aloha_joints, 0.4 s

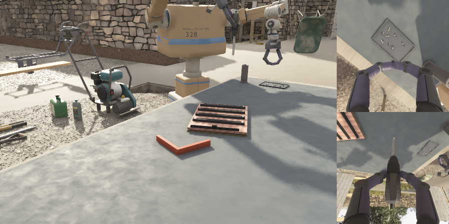R joints 128 9 -94 66 -71 23 21, 528 -40 1117, 38 40 -83, -72 69 0, 22, tips 0 -19 145, 0 20 145. L joints 115 54 -111 117 -73 1 -132, 405 327 869, 21 -5 -98, -26 -97 0, 0, tips 0 7 129, 0 -6 130. Torso joints 415. Base. Camera 1824 -910 1196, -88 35 -33, 38 93 0
[2.009, 0.937, -1.935, 2.045, -1.278, 0.014, -2.311, 0.00, 0.000, 0.007, 0.129, 0.000, -0.006, 0.130, 2.239, 0.162, -1.644, 1.145, -1.240, 0.399, 0.367, 0.18, 0.000, -0.019, 0.145, 0.000, 0.020, 0.145, 0.415, 0.000, 0.000, 0.000]

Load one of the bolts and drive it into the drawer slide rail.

[2.168, 0.930, -2.016, 2.062, -1.285, 0.121, -2.296, 0.00, 0.000, 0.004, 0.128, 0.000, -0.001, 0.127, 2.236, 0.162, -1.645, 1.146, -1.239, 0.398, 0.367, 0.06, 0.000, 0.013, 0.129, 0.000, -0.025, 0.116, 0.416, 0.000, 0.000, 0.000]
